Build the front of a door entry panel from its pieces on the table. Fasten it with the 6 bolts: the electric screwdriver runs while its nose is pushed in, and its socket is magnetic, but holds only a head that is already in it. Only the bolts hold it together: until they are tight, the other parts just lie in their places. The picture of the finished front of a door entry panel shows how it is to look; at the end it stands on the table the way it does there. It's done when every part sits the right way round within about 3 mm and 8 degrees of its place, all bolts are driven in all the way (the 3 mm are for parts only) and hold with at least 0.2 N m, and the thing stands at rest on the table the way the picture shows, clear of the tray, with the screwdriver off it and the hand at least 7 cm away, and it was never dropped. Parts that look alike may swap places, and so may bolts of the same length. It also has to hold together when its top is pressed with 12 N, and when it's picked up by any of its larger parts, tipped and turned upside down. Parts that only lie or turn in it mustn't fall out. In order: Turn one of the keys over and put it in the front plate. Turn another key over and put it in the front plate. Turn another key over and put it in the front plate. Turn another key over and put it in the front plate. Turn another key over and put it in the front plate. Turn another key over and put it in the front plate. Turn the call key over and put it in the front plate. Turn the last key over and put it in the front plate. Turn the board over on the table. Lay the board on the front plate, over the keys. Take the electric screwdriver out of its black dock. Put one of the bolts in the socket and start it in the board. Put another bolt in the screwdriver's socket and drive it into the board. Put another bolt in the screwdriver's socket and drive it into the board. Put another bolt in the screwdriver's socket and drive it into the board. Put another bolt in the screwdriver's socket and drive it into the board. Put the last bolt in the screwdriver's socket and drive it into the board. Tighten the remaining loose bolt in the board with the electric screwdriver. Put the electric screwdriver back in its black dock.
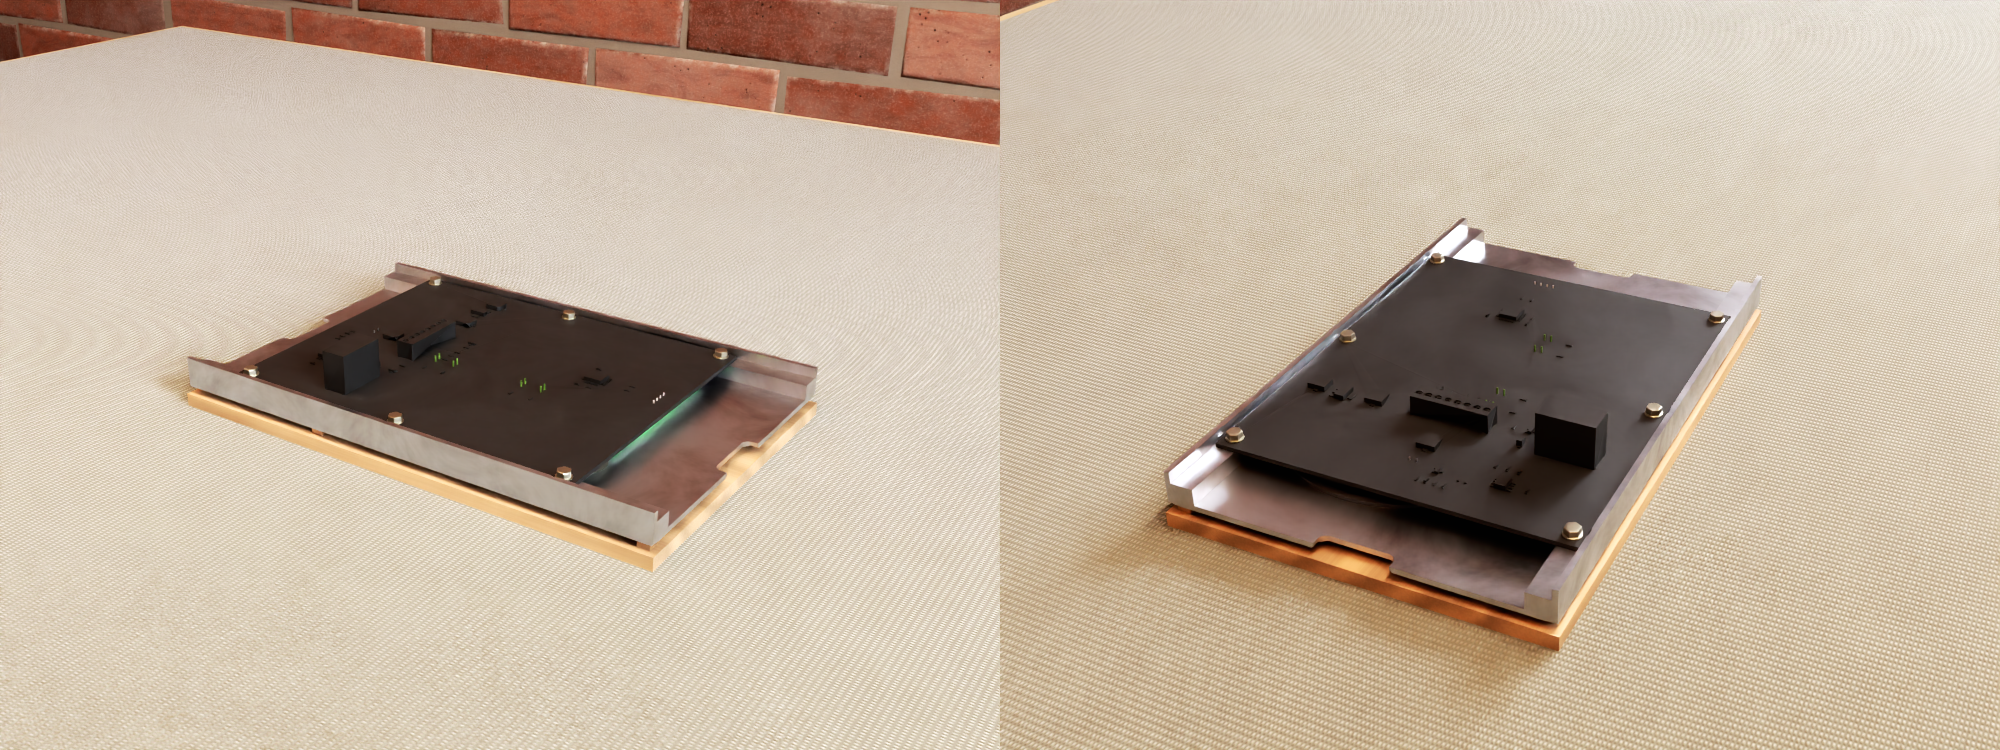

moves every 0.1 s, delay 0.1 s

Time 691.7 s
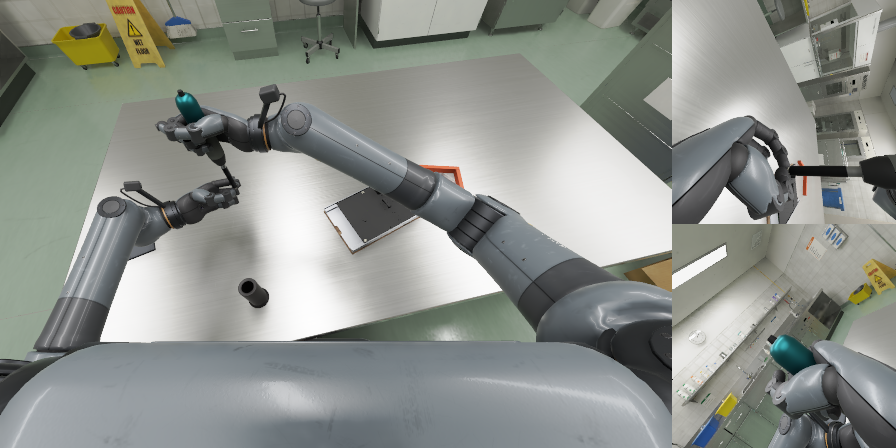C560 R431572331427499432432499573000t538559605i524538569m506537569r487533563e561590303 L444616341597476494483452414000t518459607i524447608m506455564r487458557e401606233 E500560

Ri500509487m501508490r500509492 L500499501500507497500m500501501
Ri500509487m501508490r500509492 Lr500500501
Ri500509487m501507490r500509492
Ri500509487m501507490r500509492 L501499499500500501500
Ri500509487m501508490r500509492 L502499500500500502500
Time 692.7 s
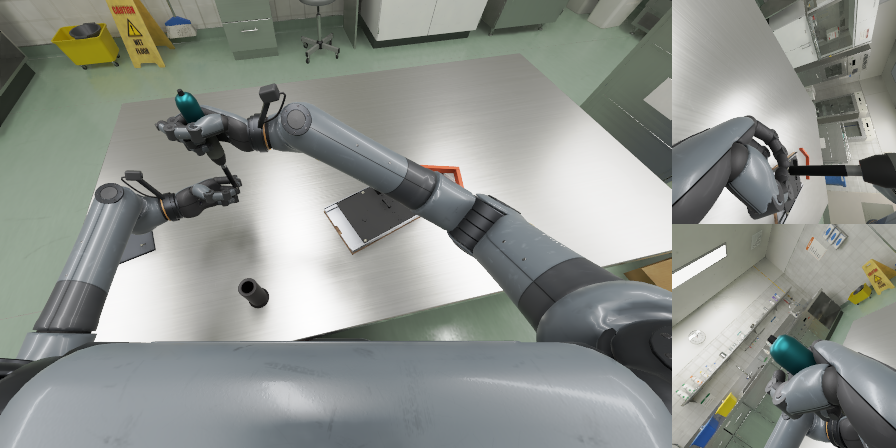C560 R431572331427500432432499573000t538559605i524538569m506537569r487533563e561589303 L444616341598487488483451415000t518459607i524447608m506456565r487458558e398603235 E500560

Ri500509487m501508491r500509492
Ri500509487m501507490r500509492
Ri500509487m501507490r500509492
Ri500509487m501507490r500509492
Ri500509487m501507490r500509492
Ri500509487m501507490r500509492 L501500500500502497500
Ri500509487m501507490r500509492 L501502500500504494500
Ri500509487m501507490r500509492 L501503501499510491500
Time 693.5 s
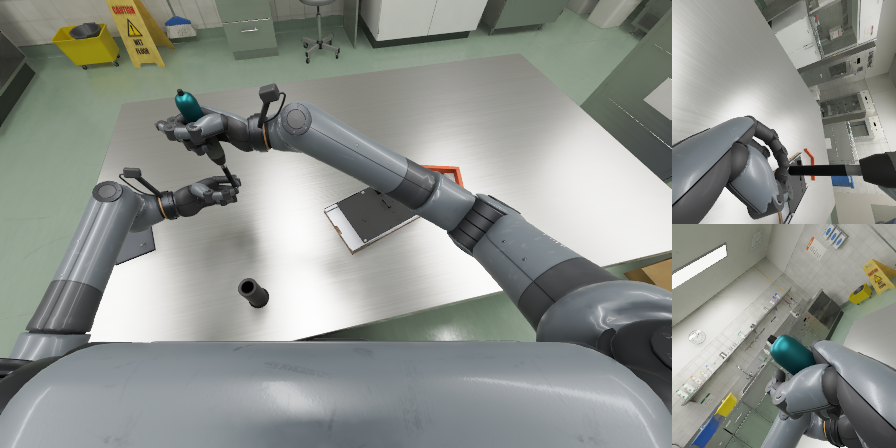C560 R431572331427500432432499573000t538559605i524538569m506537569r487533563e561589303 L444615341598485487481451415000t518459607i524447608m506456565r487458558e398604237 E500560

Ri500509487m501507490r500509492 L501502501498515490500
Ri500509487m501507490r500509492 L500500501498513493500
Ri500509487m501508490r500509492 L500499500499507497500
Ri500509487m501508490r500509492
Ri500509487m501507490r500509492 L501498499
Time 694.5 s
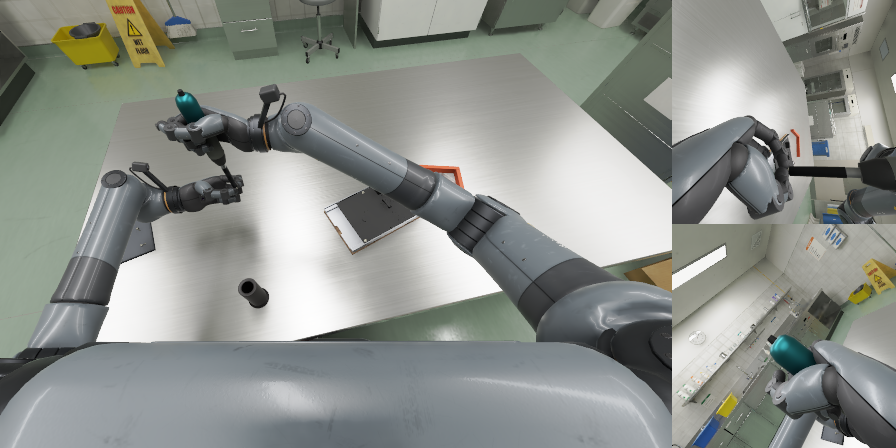C560 R431572331427499432432500573000t538559605i524538569m506537569r487533563e561589303 L444615341593478469463452421000t518459607i524447608m506456565r487458558e398603246 E500560

Ri500509487m501507490r500510492 L499499500502499509500
Ri500509487m501507490r500510492 L500499500502499506500
Ri500509487m501508490r500509492 Li500504498
Ri500509487m501508490r500510492
Ri500509487m501508490r500510492
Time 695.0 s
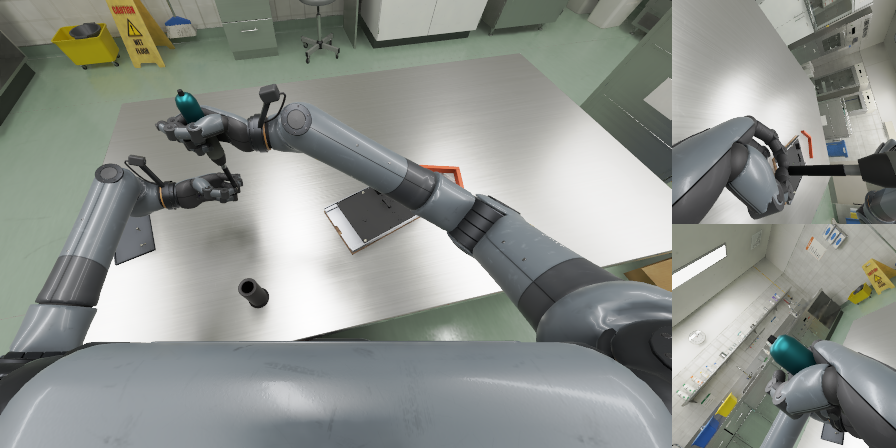C560 R431572331427499432432500573000t538559605i524538569m506537569r487533563e561589303 L444615341595488470468451419000t518459607i524448608m506456565r487458558e396602245 E500560

Ri500509487m501507490r500510492
Ri500509487m501507490r500510492 L500499500500500501500e497497500
Ri500509487m501508491r500510493 L500499500501499502500
Ri500509487m501508491r500510493 L500498500501498502500
Ri500508487m501507490r500509492
Ri500508487m501507490r500509492
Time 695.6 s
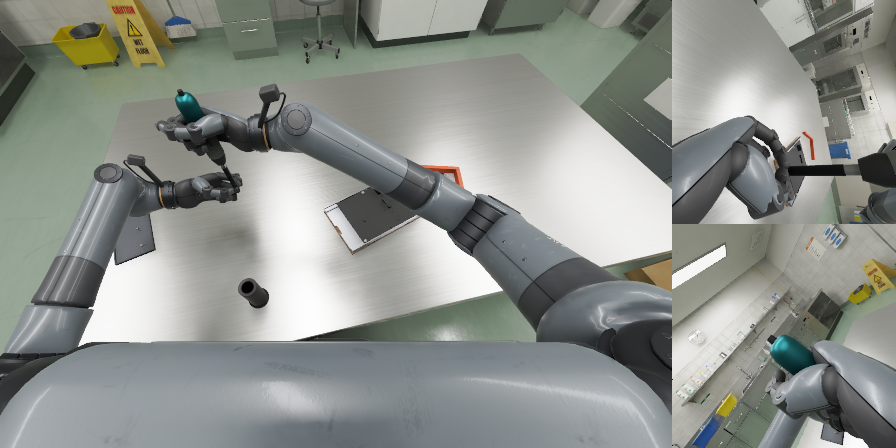C560 R431572331427500432432500573000t538559605i524538569m506537569r487533563e561589303 L443615341595491471471450418000t518459607i524448609m506456565r487458558e395601244 E500560

Ri500508487m501507490r500509492
Ri500509487m501507490r500509492
Ri500509487m501507490r500509492
Ri500509487m501507490r500509492 Lt501498499i500503498
Ri500509487m501507490r500509492 L500500500500501500500
Ri500509487m501507490r500509492 L500500500500505499500t501499499i500502498m500500501r500500501
Ri500509487m501507490r500509492 L500501500499509497500m500500502r500501501
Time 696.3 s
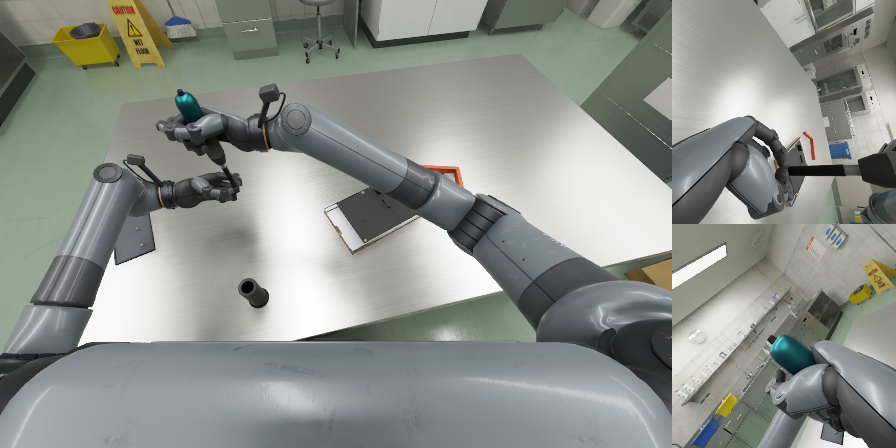C560 R431572331427500432432499573000t538559605i524538569m506537569r487533563e561589303 L443615341594490468468450419000t518459607i524448608m506456565r487458559e395601246 E500560

Ri500509487m501507490r500509492 L501502501498511496500r500501502
Ri500509487m501507490r500509492 L501502501498512496500m500500502
Ri500509487m501507490r500509492 L501501500499509497500i500501499
Ri500509487m501507490r500509492 Lt500499500r500500501
Ri500509487m501507490r500509492 Lm500500501
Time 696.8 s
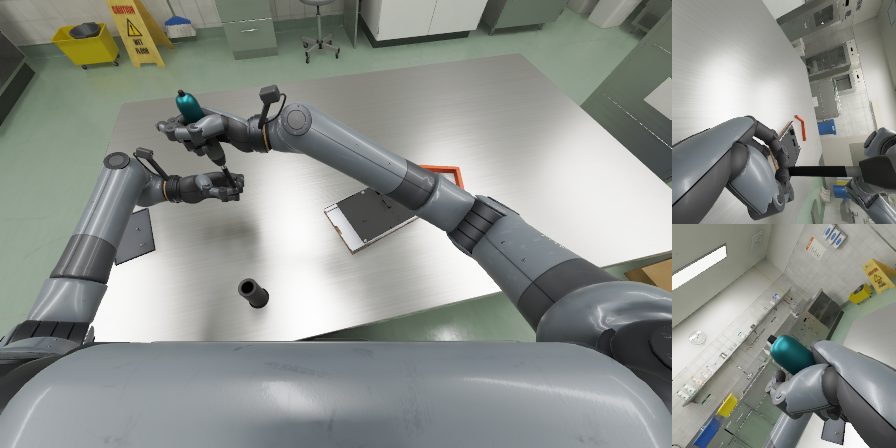C560 R431572331427499432432499573000t538559605i524538569m506537569r487533563e561590302 L443616341587483454452451427000t518460607i524447608m506456568r487459561e397601255 E500560

Ri500509487m501507490r500509492
Ri500509487m501507490r500509492 L500500500m500500501r500500501
Ri500509487m501507490r500509492
Ri500509487m501507490r500509492
Ri500509487m501507490r500509492 Lm500500501
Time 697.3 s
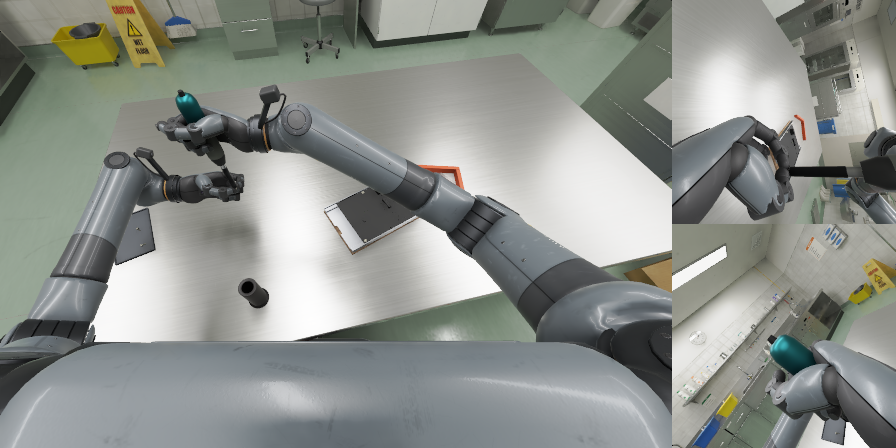C560 R431572331427499432432499573000t538559605i524538569m506537569r487533563e561590302 L443616341587484454453451427000t518460607i524447608m506456569r487459562e397601255 E500560

Ri500509487m501507490r500509492 L500501499
Ri500509487m501507490r500509492 L500502500
Ri500509487m501507490r500509492 L500505500i500501500
Ri500509487m501507490r500509492 L501507500r500500501
Ri500509487m501507490r500509492 L501508499
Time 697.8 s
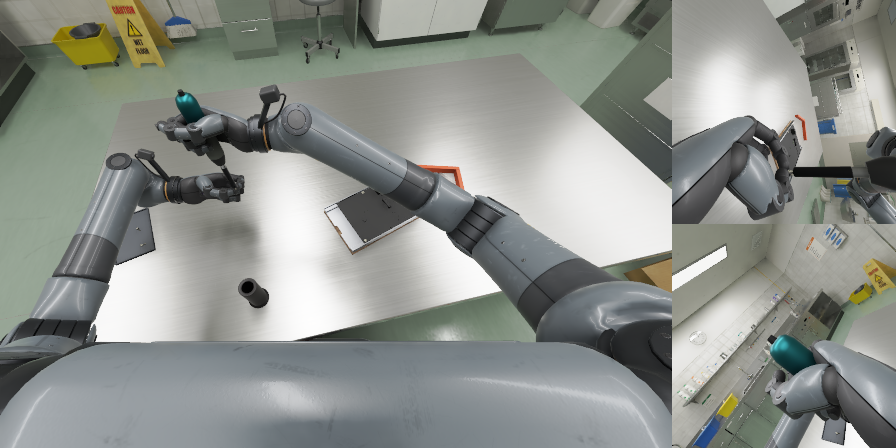C560 R431572331427499432432499573000t538559605i524538569m506537569r487533563e561590302 L443618341587484454453451427000t518460607i524448608m506456570r487459562e398601256 E500560

Ri500509487m501507490r500509492 L501508499t500499500
Ri500509487m501507490r500509492 L500498500m500500501
Ri500509487m501507490r500509492
Ri500509487m501507490r500509492
Ri500509487m501507490r500509492
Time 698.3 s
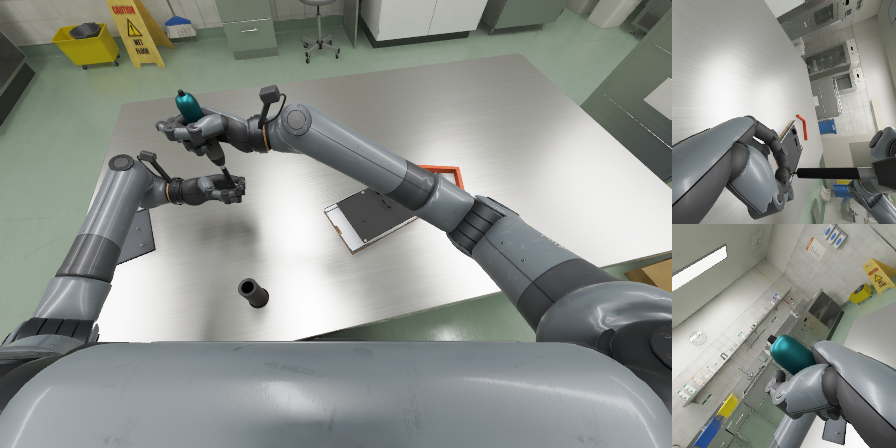C560 R431572331427499432432499573000t538559605i524538569m506537569r487533563e561590302 L443618341587484454453451427000t518459607i524448608m506456571r487459563e398601256 E500560

Ri500509487m501507490r500509492
Ri500509487m501507490r500509492
Ri500509487m501507490r500509492 L500502499
Ri500509487m501507490r500509492 L501505499
Ri500509487m501507490r500509492 L501505499
Ri500509487m501507490r500509492
Ri500509487m501507490r500509492
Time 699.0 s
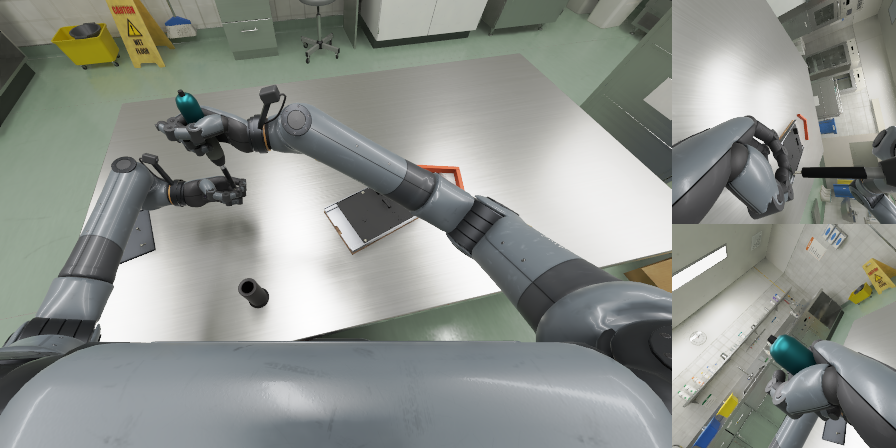C560 R431572331427499432432499573000t538559605i524538569m506537569r487533563e561590302 L443620341587484454453451427000t518459607i524448608m506456571r487459563e398602256 E500560

Ri500509487m501507490r500509492
Ri500509487m501507490r500509492
Ri500509487m501507490r500509492
Ri500509487m501507490r500509492
Ri500509487m501507490r500509492
Ri500509487m501507490r500509492
Ri500509487m501507490r500509492
Ri500509487m501507490r500509492
Ri500509487m501507490r500509492
Ri500509487m501507490r500509492
Ri500509487m501507490r500509492
Ri500509487m501507490r500509492
Ri500509487m501507490r500509492
Ri500509487m501507490r500509492
Ri500509487m501507490r500509492
Ri500509487m501507490r500509492
Ri500509487m501507490r500509492
Ri500509487m501507490r500509492
Ri500509487m501507490r500509492
Ri500509487m501507490r500509492
Ri500509487m501507490r500509492
Ri500509487m501507490r500509492
Ri500509487m501507490r500509492
Ri500509487m501507490r500509492
Ri500509487m501507490r500509492
Ri500509487m501507490r500509492
Ri500509487m501507490r500509492
Ri500509487m501507490r500509492
Ri500509487m501507490r500509492
Ri500509487m501507490r500509492
Ri500509487m501507490r500509492
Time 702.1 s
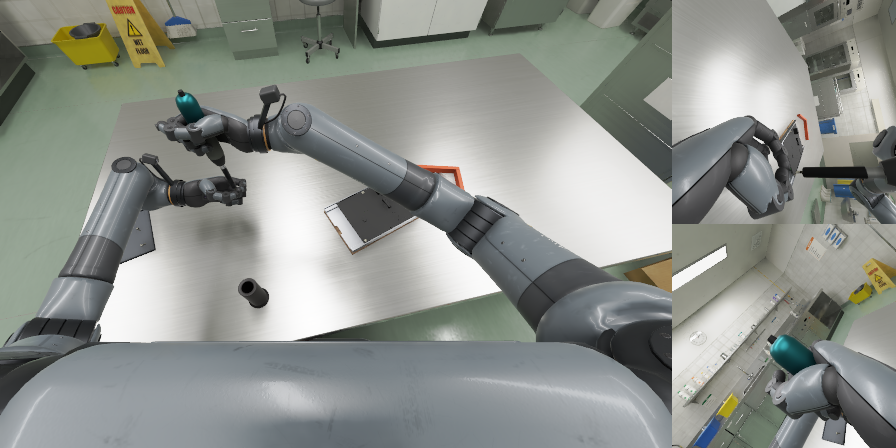C560 R431572331427499432432499573000t538559605i524538569m506537569r487533563e561590302 L443620341587484454453451427000t518459607i524448608m506456571r487459563e398601256 E500560

Ri500509487m501507490r500509492
Ri500509487m501507490r500509492
Ri500509487m501507490r500509492
Ri500509487m501507490r500509492
Ri500509487m501507490r500509492
Ri500509487m501507490r500509492
Ri500509487m501507490r500509492
Ri500509487m501507490r500509492
Ri500509487m501507490r500509492
Ri500509487m501507490r500509492
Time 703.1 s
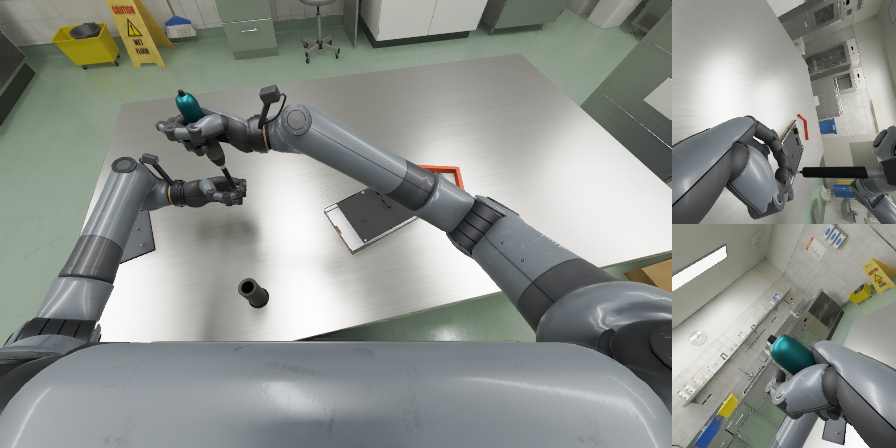C560 R431572331427499432432499573000t538559605i524538569m506537569r487533563e561590302 L443620341587484454453451427000t518459607i524448608m506456571r487459563e398601256 E500560

Ri500509487m501507490r500509492
Ri500509487m501507490r500509492
Ri500509487m501507490r500509492
Ri500509487m501508490r500509492
Ri500509487m501508490r500510492
Ri500509487m501507490r500509492
Ri500509487m501507490r500509492
Ri500509487m501507490r500509492
Ri500509487m501507490r500509492
Ri500509487m501507490r500509492
Ri500509487m501507490r500509492
Ri500509487m501507490r500509492
Ri500509487m501507490r500509492
Ri500509487m501507490r500509492
Ri500509487m501507490r500509492
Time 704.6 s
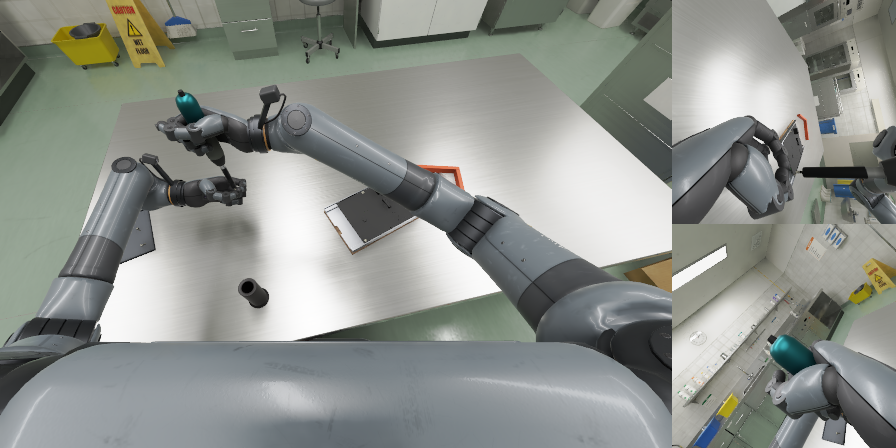C560 R431572331427499432432499573000t538559605i524538569m506537569r487533563e561590302 L443620341587484454453451427000t518459607i524448608m506456571r487459563e398601256 E500560

Ri500509487m501507490r500509492
Ri500509487m501507490r500509492
Ri500509487m501507490r500509492
Ri500509487m501507490r500509492
Ri500509487m501507490r500509492
Ri500509487m501507490r500509492
Ri500509487m501507490r500509492
Ri500509487m501507490r500509492
Ri500509487m501507490r500509492
Ri500509487m501508490r500509492
Ri500509487m501508490r500509492
Ri500509487m501507490r500509492
Ri500509487m501507490r500509492
Ri500509487m501507490r500509492
Ri500509487m501507490r500509492
Ri500509487m501507490r500509492
Ri500509487m501507490r500509492
Ri500509487m501507490r500509492
Ri500509487m501507490r500509492
Ri500509487m501508490r500509492
Ri500509487m501508490r500509492
Ri500509487m501507490r500509492
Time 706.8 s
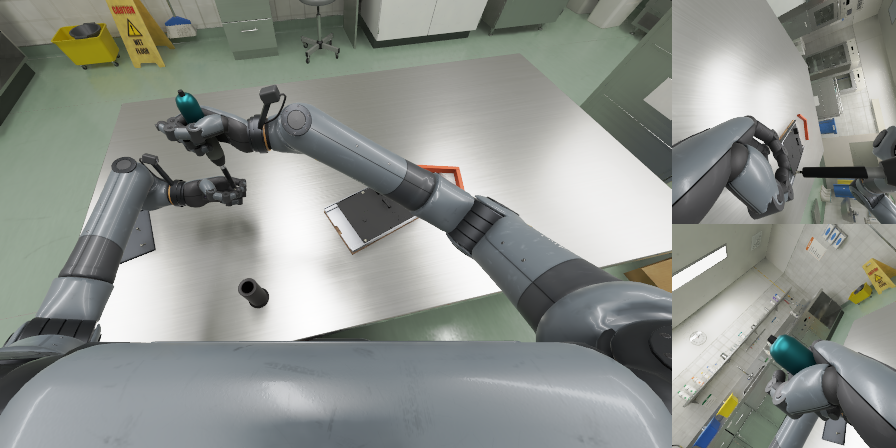C560 R431572331427499432432499573000t538559605i524538569m506537569r487533563e561590302 L443620341587484454453451427000t518459607i524448608m506456571r487459563e398601256 E500560

Ri500509487m501507490r500509492
Ri500509487m501507490r500509492
Ri500509487m501507490r500509492
Ri500509487m501507490r500509492
Ri500509487m501507490r500509492
Ri500509487m501507490r500509492
Ri500509487m501507490r500509492
Ri500509487m501508490r500509492
Ri500509487m501508490r500509492
Ri500509487m501507490r500509492
Ri500509487m501507490r500509492
Ri500509487m501507490r500509492
Ri500509487m501507490r500509492
Ri500509487m501507490r500509492
Ri500509487m501507490r500509492
Ri500509487m501507490r500509492
Ri500509487m501507490r500509492
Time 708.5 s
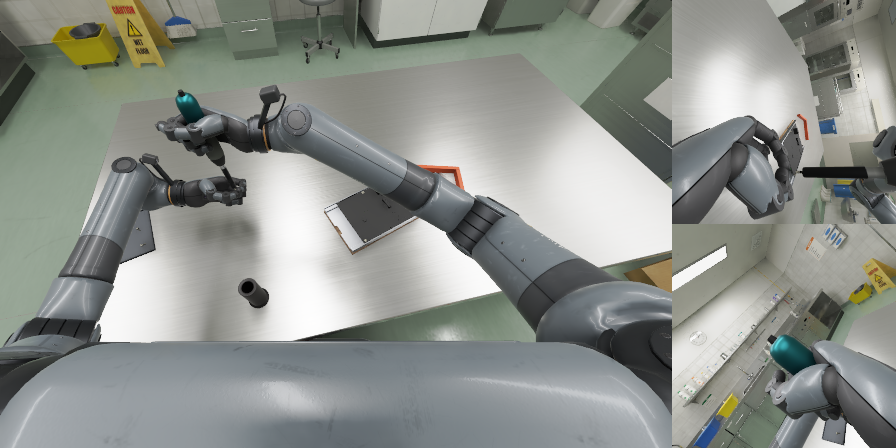C560 R431572331427499432432499573000t538559605i524538569m506537569r487533563e561590302 L443620341587484454453451427000t518459607i524448608m506456571r487459563e398601256 E500560

Ri500509487m501508490r500509492
Ri500509487m501508490r500509492
Ri500509487m501507490r500509492
Ri500509487m501507490r500509492
Ri500509487m501507490r500509492
Ri500509487m501507490r500509492
Ri500509487m501507490r500509492
Ri500509487m501507490r500509492
Ri500509487m501507490r500509492
Ri500509487m501507490r500509492
Ri500509487m501507490r500509492
Ri500509487m501508490r500509492
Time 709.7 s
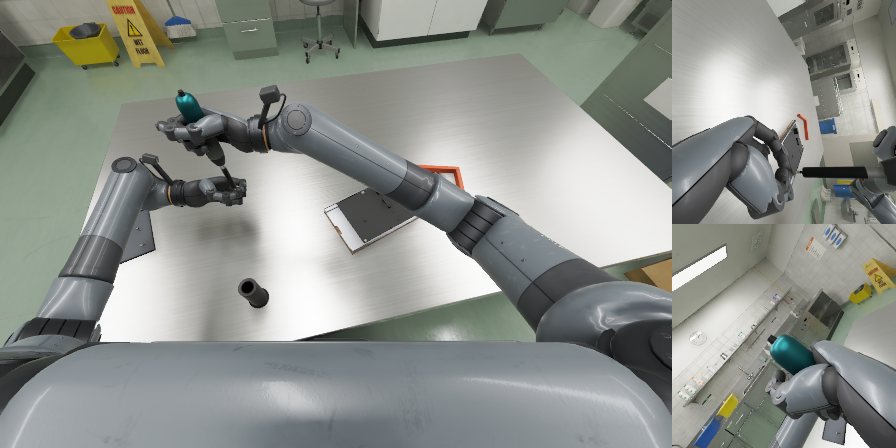C560 R431572331427499432432499573000t538559605i524538569m506537569r487533563e561590302 L443620341587484454453451427000t518459607i524448608m506456571r487459563e398601256 E500560

Ri500509487m501508490r500509492
Ri500509487m501507490r500509492
Ri500509487m501507490r500509491
Ri500509487m501507490r500509491
Ri500509488m501508490r500509492
Ri500509488m501508490r500509492
Ri500509487m501508490r500509492
Ri500509487m501507490r500509492
Ri500509487m501507490r500509492
Ri500509487m501508490r500509492
Ri500509487m501508490r500509492
Ri500509487m501508490r500509492
Ri500509487m501507490r500509492
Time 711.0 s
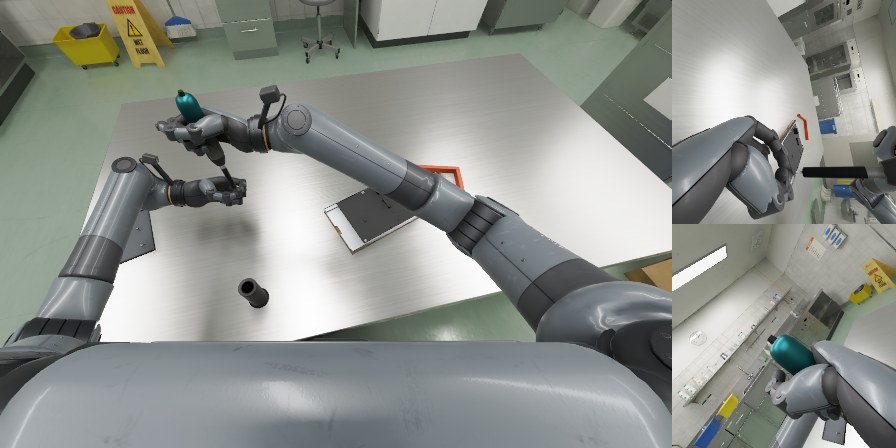C560 R431572331427499432432499573000t538559605i524538569m506537569r487533563e561590302 L443620341587484454453451427000t518459607i524448608m506456571r487459563e398601256 E500560

Ri500509487m501507490r500509492
Ri500509487m501508490r500509492
Ri500509487m501508490r500509492
Ri500509487m501508490r500509492
Ri500509487m501507490r500509492 L500501499
Ri500509487m501507490r500509492 L500503499t499503500i500497500m500500502r500501502
R505501502499502500500i500509487m501508490r500509492 L498505501t500506500i501494500m500500503r500501503
R514504505497506500500i500509487m501508491r500509492 L493505504t500506500m500500504r500501503
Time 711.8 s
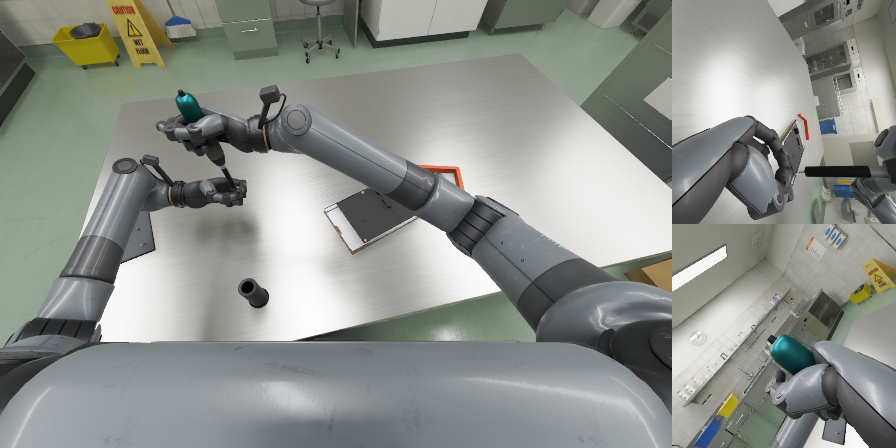C560 R432572331426498433433500574000t538559605i524538569m506537569r487533563e562590302 L443621341587484454453451427000t517462607i525445608m506456573r487460565e399602257 E500560

R525510509495509501500i500509487m501508491r500509492 L495505508503500501500i500496501r500500502
R534517512494511502500i500509487m501507490r500509492 L505503512507499504500m500500501
R540522514494512502500i500509487m501507490r500509492 L519502515512498508500
R543523514495513502500i500509487m501507490r500509492 L533501517518497511500
R544521515497512503500i500509487m501507490r500509492 L542502517523496513500
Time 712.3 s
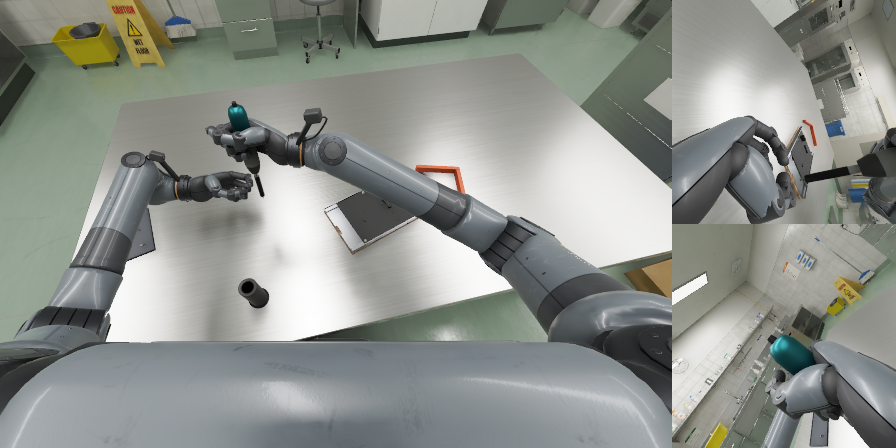C560 R452583339413488453452507587000t538559605i524538569m506537569r487533563e579596293 L451624349590505456460463416000t518466607i525441609m506456575r487460566e401602260 E500560

R545520515498511503500i500509487m501507490r500509492 L545503517525497514500
R545518515499510502500i500509487m501507490r500509492e522513469 L546504517526498514500
R545515514500509502500i500509487m501507490r500509492 L546505518526498513500
R546513513500509502500i500509487m501507490r500509492 L545507517526499512500
R546512513501508503500i500509487m501507490r500509492 L542508516527500512500
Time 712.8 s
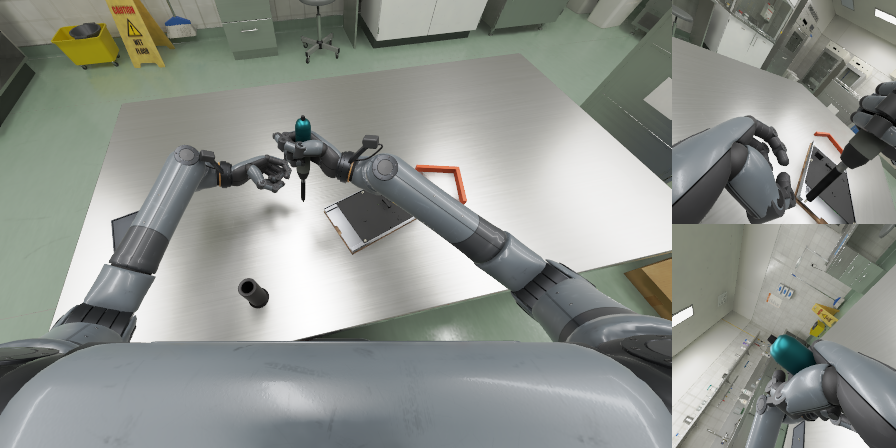C560 R474591347406484469468507594000t538559605i524538569m506537569r487533563e590603275 L473629358585541468468494406000t518466607i525441609m506456575r487460566e408607262 E500560

R543511512502507503500i500509487m501507490r500509492 L539509516527500512500
R537510510502506502500i500509487m501507490r500509492 L535511516527500511500
R529509507502504501500i500509487m501507490r500509492 L529511514525501509500
R522508505501502501500i500509487m501507490r500509492 L522509511522501507500
R516508504i500509487m501507490r500509492e500502493 L516507507518501506500
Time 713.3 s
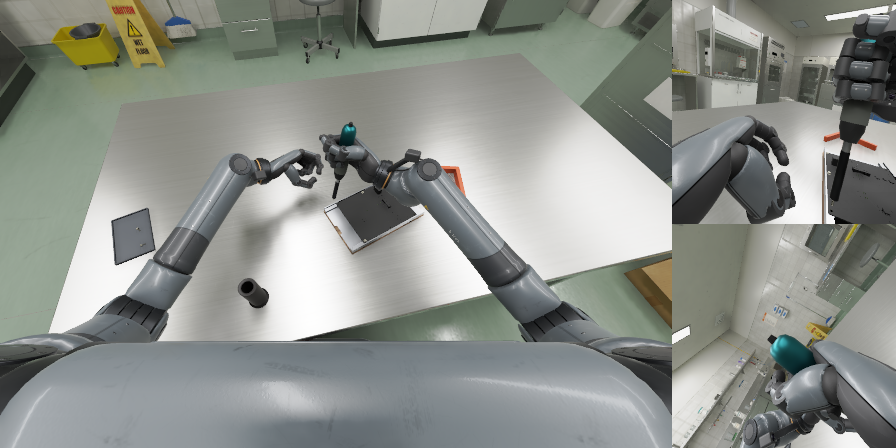C560 R493596353404481478477503597000t538559605i524538569m506537569r487533563e590609262 L489635367575566492464531412000t518466607i525441609m506456575r487460566e417610266 E500560

R510508502501500500500i500509487m501507490r500509492 L510506504515501504500
R505507501i500509487m501507490r500509492 L506504503512501503500
R501503500500500500500i500509487m501507490r500509492 L503503501509500502500
R500500500i500509487m501507490r500509492 L501501500506500501500
Ri500509487m501507490r500509492 L501500500
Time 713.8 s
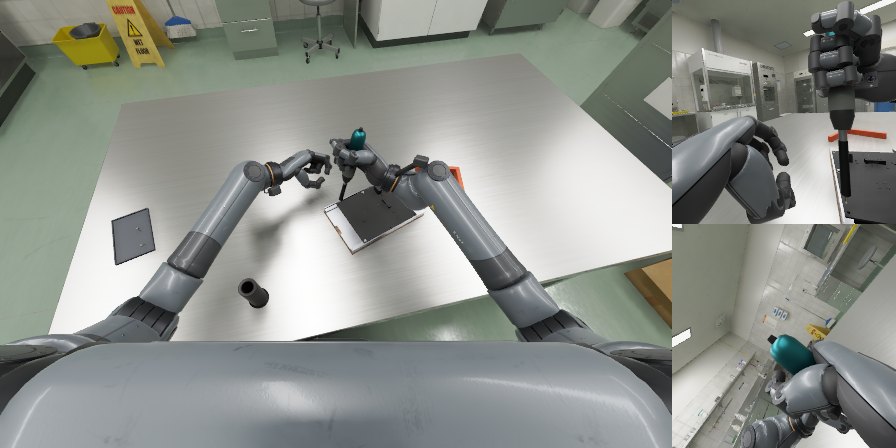C560 R496599354405480478477503597000t538559605i524538569m506537569r487533563e589610261 L492637370571570505460546421000t518466607i525441609m506456575r487460566e420612265 E500560

Ri500509487m501507490r500509492
Ri500509487m501507490r500509492
R500499499500500499500i500509487m501507490r500509492
R500499499i500509487m501507490r500509492
Ri500509487m501507490r500509492
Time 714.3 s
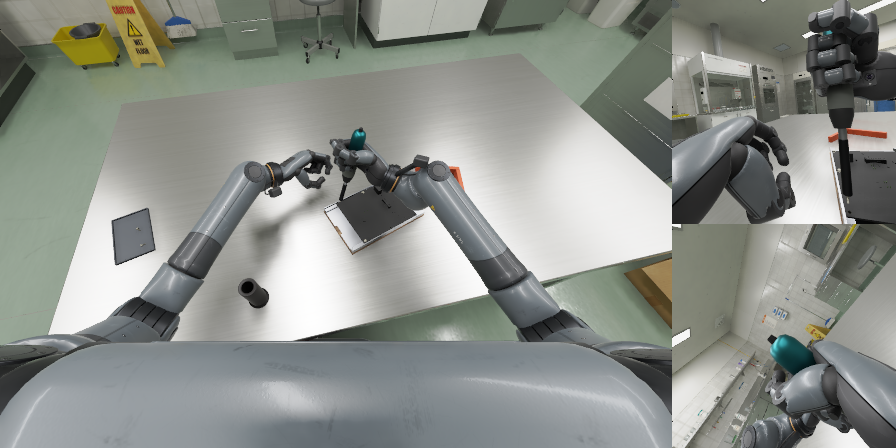C560 R496599353404480478477503597000t538559605i524538569m506537569r487533563e589610261 L493637370571570506460546421000t518466607i525441609m506456575r487460566e420612265 E500560

Ri500509487m501507490r500509492
Ri500509487m501507490r500509492
Ri500509487m501507490r500509492
Ri500509487m501507490r500509492
Ri500509487m501507490r500509492
Ri500509487m501507490r500509492
Ri500509487m501507490r500509492
Ri500509487m501507490r500509492
Ri500509487m501507490r500509492
Ri500509487m501507490r500509492
Ri500509487m501507490r500509492
Ri500509487m501507490r500509492
Ri500509487m501507490r500509492
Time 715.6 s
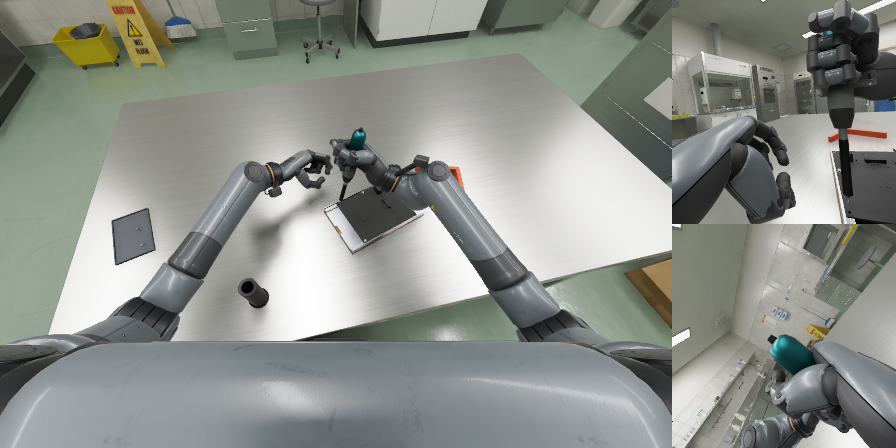C560 R496599353404480478477503597000t538559605i524538569m506537569r487533563e589610261 L493637370571570506460546421000t518466607i525441609m506456575r487460566e420612265 E500560

Ri500509487m501507490r500509492
Ri500509487m501507490r500509492
Ri500509487m501507490r500509492
Ri500509487m501507490r500509492
Ri500509487m501507490r500509492
Ri500509487m501507490r500509492
Ri500509487m501507490r500509492
Ri500509487m501507490r500509492
Ri500509487m501507490r500509492
Ri500509487m501507490r500509492
Ri500509487m501507490r500509492
Ri500509487m501507490r500509492
Ri500509487m501507490r500509492
Ri500509487m501507490r500509492
Ri500509487m501507490r500509492
Ri500509487m501507490r500509492
Ri500509487m501507490r500509492
Ri500509487m501507490r500509492
Ri500509487m501507490r500509492
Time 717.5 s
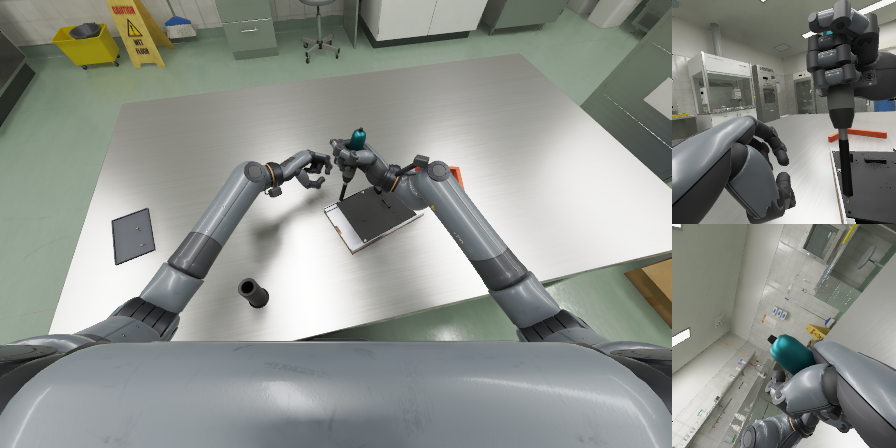C560 R496599353404480478477503597000t538559605i524538569m506537569r487533563e589610261 L493637370571570506460546421000t518466607i525441609m506456575r487460566e420612265 E500560

Ri500509487m501507490r500509492
Ri500509487m501507490r500509492
Ri500509487m501507490r500509492
Ri500509487m501507490r500509492
Ri500509487m501507490r500509492
Ri500509487m501507490r500509492
R498501499i500509487m501507490r500509492
R496503497501500499500i500509487m501507490r500509492
R496504497i500509487m501507490r500509492
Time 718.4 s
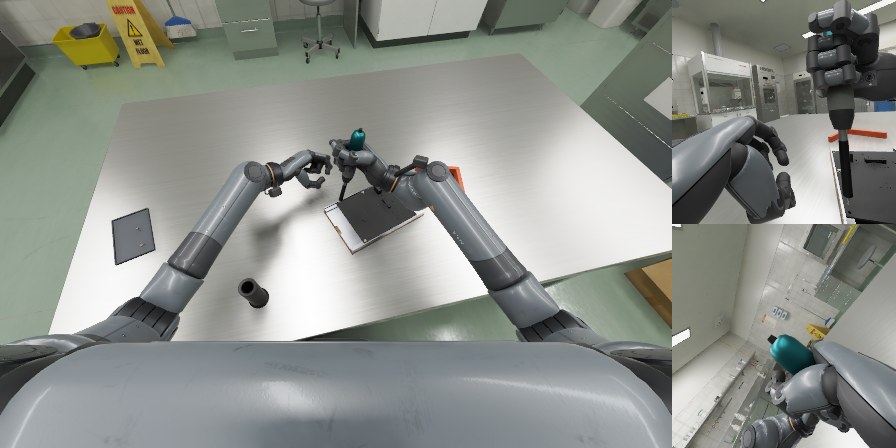C560 R495600353404480478477503597000t538559605i524538569m506537569r487533563e589610261 L493637370571570506460546421000t518466607i525441609m506456575r487460566e420612265 E500560

R498503498i500509487m501507490r500509492
R501503500i500509487m501507490r500509492
R502502500i500509487m501507490r500509492
R502501500i500508487m501507490r500509492
Ri500509487m501507490r500509492
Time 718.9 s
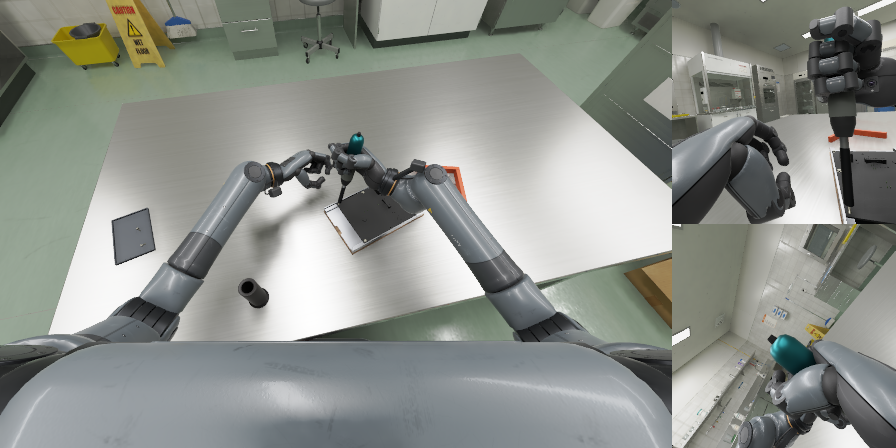C560 R495602353404480478477503597000t538559605i524538569m506537569r487533563e588611260 L493637370571570506460546421000t518466607i525441609m506456575r487460566e420612265 E500560

R501500501i500509487m501507490r500509492
R502500500i500509487m501507490r500509492
R499501499502500497500i500509487m501507490r500509492
R492501496503500493500i500509487m501507490r500509492
R487502494504500491500i500509487m501507490r500509492
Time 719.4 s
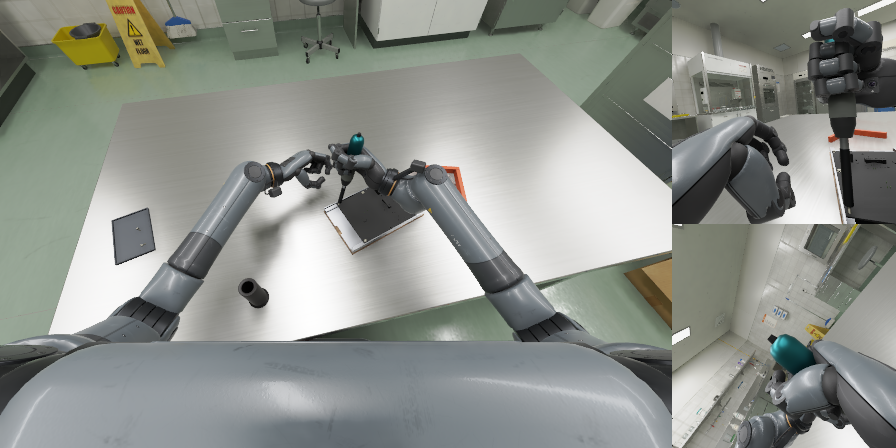C560 R493603352404486478477502597000t538559605i524538569m506537569r487533563e589610261 L493637370571570506460546421000t518466607i525441609m506456575r487460566e420612265 E500560

R487502494504500490500i500509487m501507490r500509492
R487502495504500491500i500509487m501507490r500509492
R489502495504500492500i500509487m501507490r500509492
R493501496503500494500i500509487m501507490r500509492e510490509
Ri500509487m501507490r500509492
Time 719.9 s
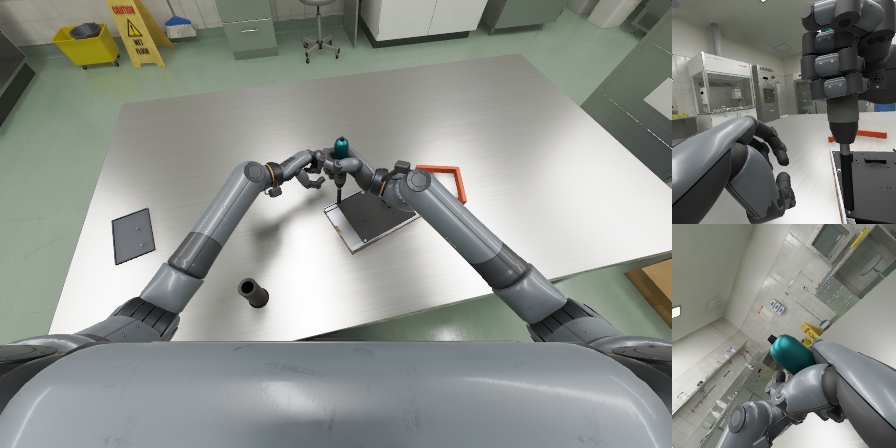C560 R487604349403498477477499597000t538559605i524538569m506537569r487533563e594606265 L493637370571570506460546421000t518466607i525441609m506456575r487460566e420612265 E500560

R500500500501500498500i500509487m501507490r500509492
Ri500509487m501507490r500509492
Ri500509487m501507490r500509492
Ri500509487m501507490r500509492
R501500498500495499500i500509487m501507490r500509492
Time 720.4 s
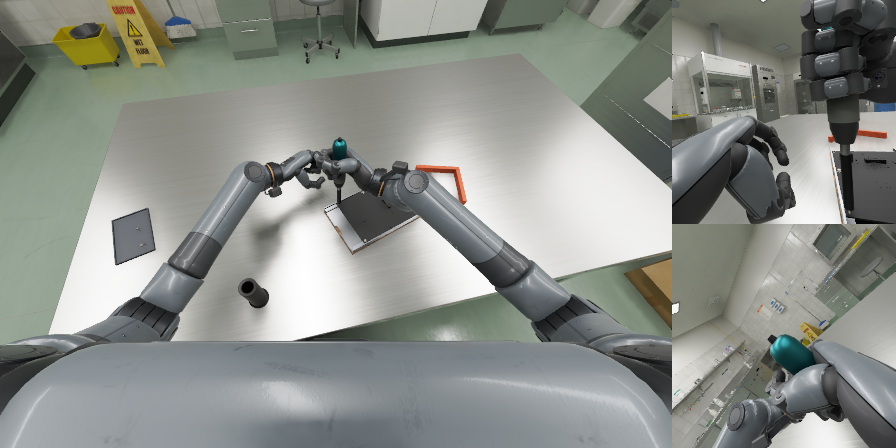C560 R487604349403499477477499597000t538559605i524538569m506537569r487533563e594605265 L493637370571570506460546421000t518466607i525441609m506456575r487460566e420612265 E500560

R502501496500488499500i500509487m501507490r500509492
R501501498501493499500i500509487m501507490r500509492
R500501502501506499500i500509487m501507490r500509492
R499501505501513499500i500509487m501507490r500509492
R500502506500514499500i500509487m501507490r500509492
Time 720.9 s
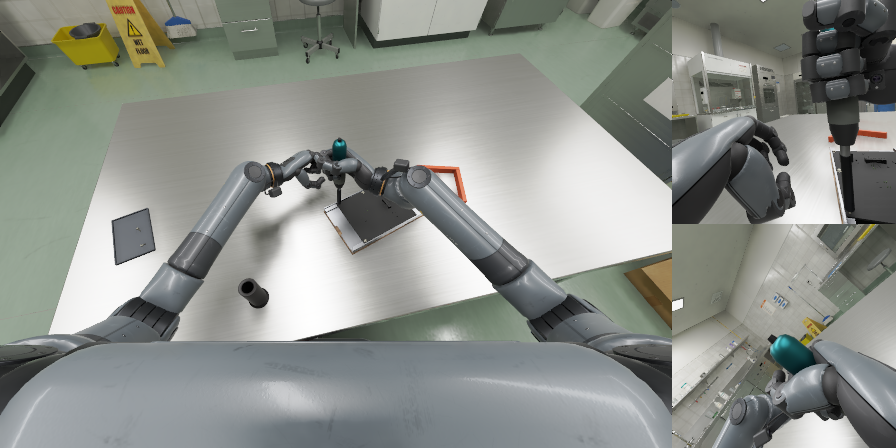C560 R487605350402499481481499598000t538559605i524538569m506537569r487533563e594605266 L493637370571570506460546421000t518466607i525441609m506456575r487460566e420612265 E500560

R500503506500513499500i500509487m501507490r500509492e508496498
R501503503i500509487m501507490r500509492
R502501497501496500500i500509487m501507490r500509492e498502499 L500500500
R502500494501489500500i500509487m501507490r500509492
R503500494500485500500i500509487m501507490r500509492
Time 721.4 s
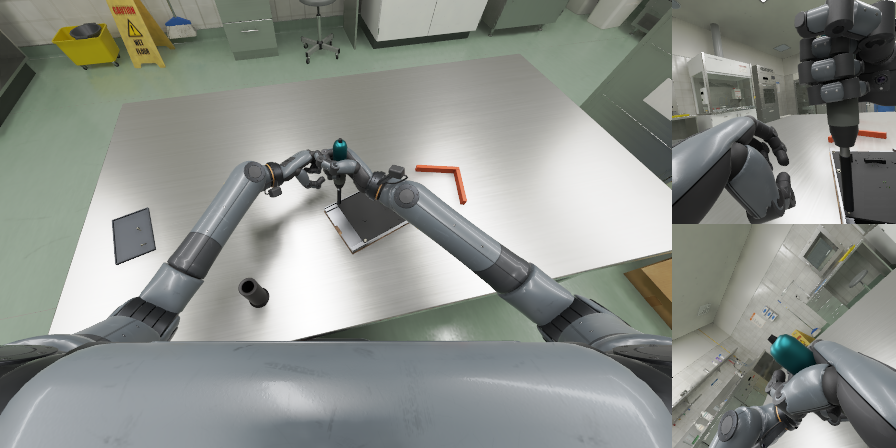C560 R487605350402499482482499598000t538559605i524538569m506537569r487533563e595605265 L493637370571570506460546421000t518466607i525441609m506456575r487460566e420612265 E500560

R503501494500483499500i500509487m501507490r500509492
R502501497500492500500i500509487m501507490r500509492
R500501503500506500500i500509487m501507490r500509492
R499501503500509500500i500509487m501507490r500509492e506498496
R500501501501505500500i500509487m501507490r500509491
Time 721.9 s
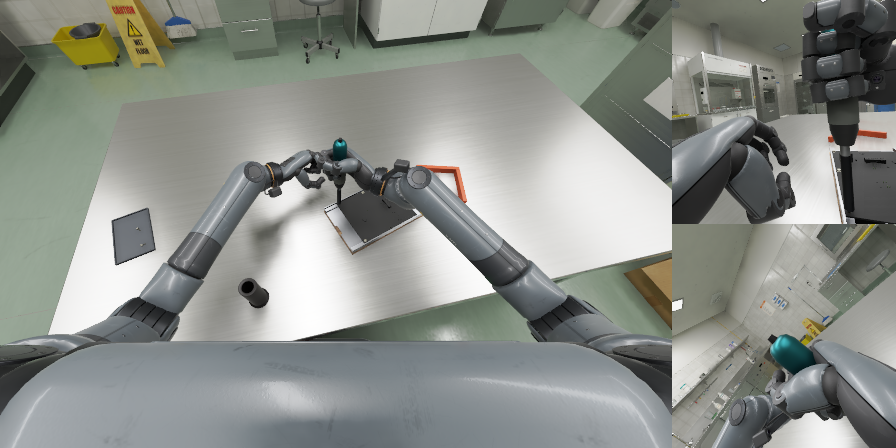C560 R487605349403499476476499597000t538559605i524538569m506537569r487533563e594606266 L493637370571570506460546421000t518466607i525441609m506456575r487460566e420612265 E500560

Ri500509487m501507490r500509491
Ri500509487m501507490r500509491
Ri500509488m501507490r500509492
Ri500509488m501507490r500509492
Ri500509487m501507490r500509492
R500502500i500509487m501507490r500509492
R500504501i500509487m501507490r500509492
